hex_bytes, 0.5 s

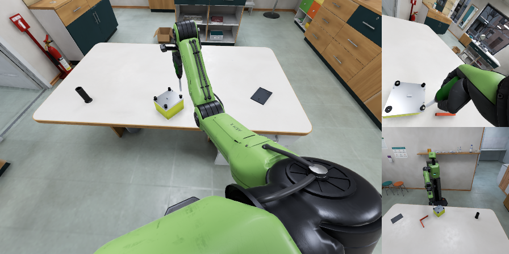R -57 403 607, 2 100 -1, -28 2 96, 28, tips 15 24 124, 24 67 125, 6 67 125, -10 43 56. Base. Head -22 56. Camera 1435, 0 83 56, 100 0 0

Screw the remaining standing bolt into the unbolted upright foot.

7FA80D7EB8027FE810DD97FE8017FF800800800800800800800800800800800800800800
